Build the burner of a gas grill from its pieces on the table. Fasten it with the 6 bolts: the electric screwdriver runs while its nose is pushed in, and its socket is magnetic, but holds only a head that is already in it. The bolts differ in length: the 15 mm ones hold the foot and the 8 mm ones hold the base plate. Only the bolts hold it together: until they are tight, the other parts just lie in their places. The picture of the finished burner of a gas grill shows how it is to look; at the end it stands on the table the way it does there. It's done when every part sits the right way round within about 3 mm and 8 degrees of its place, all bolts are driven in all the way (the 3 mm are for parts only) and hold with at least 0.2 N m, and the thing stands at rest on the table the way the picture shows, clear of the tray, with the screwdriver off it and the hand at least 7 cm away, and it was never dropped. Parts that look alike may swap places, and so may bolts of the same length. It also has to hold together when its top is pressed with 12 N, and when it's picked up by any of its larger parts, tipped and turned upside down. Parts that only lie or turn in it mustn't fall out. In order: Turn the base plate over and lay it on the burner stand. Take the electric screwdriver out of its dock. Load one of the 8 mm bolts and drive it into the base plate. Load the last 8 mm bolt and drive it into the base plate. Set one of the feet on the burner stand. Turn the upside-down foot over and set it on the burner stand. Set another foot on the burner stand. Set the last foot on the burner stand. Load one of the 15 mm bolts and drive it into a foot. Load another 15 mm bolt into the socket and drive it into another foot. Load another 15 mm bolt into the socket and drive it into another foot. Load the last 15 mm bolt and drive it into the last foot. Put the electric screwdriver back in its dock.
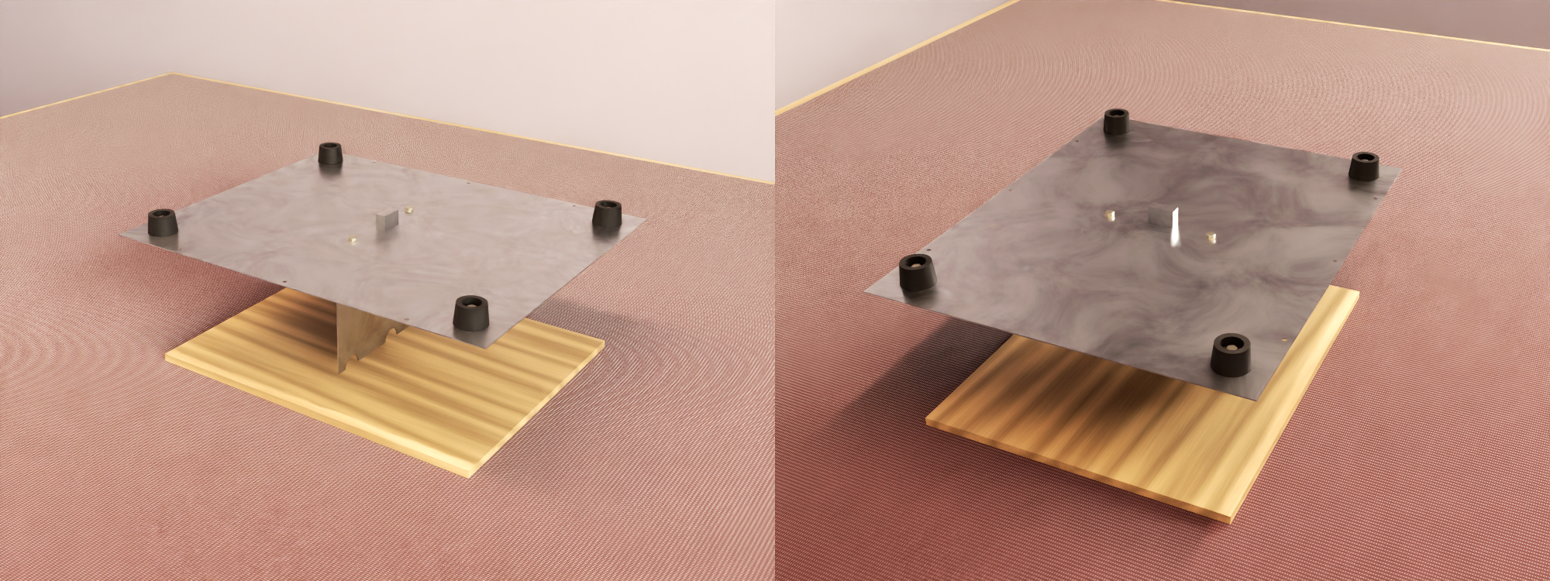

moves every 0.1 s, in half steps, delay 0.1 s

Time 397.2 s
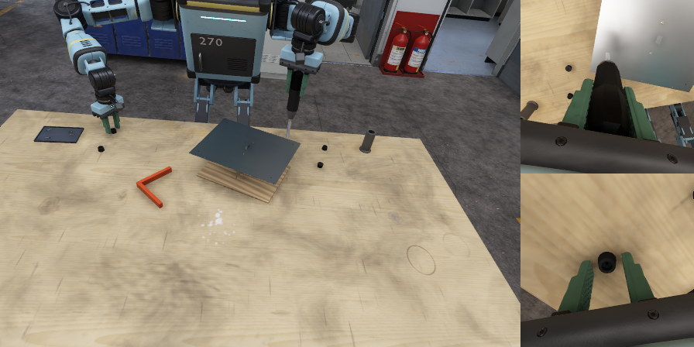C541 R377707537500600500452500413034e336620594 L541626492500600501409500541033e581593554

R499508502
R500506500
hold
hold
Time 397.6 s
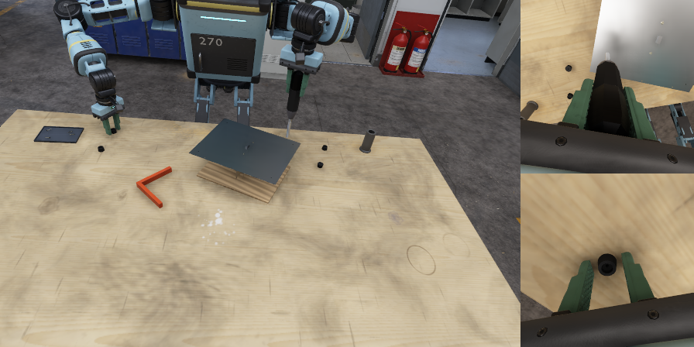C541 R377708537500600500452500412034e336621594 L541626492500600501409500541033e581593554

R500500500498502499466
hold
R500500500500500500500
hold
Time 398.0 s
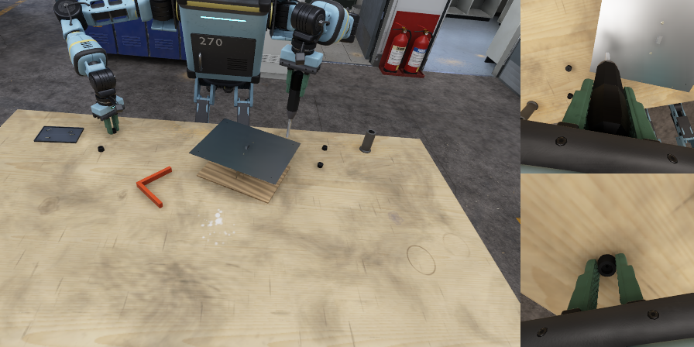C541 R377708537501600500451500413020e336621594 L541626492500600501409500541033e581593554

hold
R500494500
R502488501
R511482501
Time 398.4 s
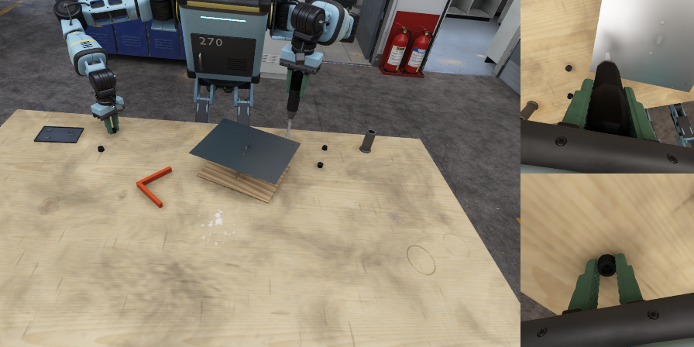C541 R377707537500600500451500413020e336621594 L541626492500600501409500541033e581593554

R523476498
R544470497e509492478
R564468496
R581470493
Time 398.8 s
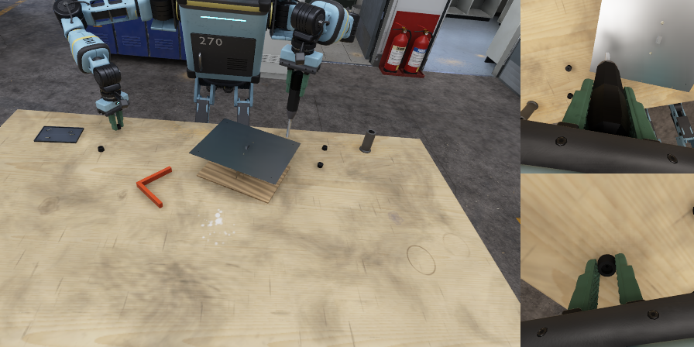C541 R386701536500600500451500413020e337619590 L541626492500600501409500541033e581593555

R592474494
R597472494
R598472495
R599474493
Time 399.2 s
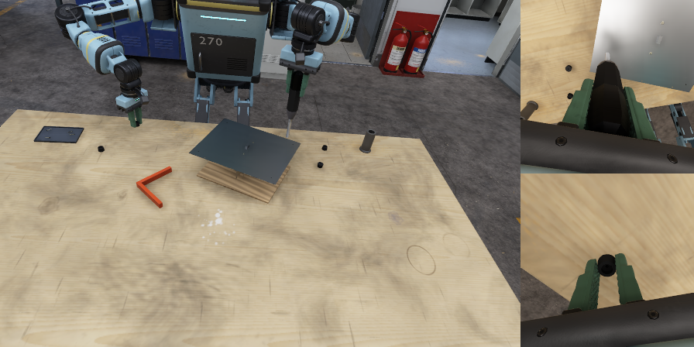C541 R407695535500600500451500413020e345622577 L541626492500600501409500541033e581593554

R597474492e555502429
R597474494
R597472494
R597474494
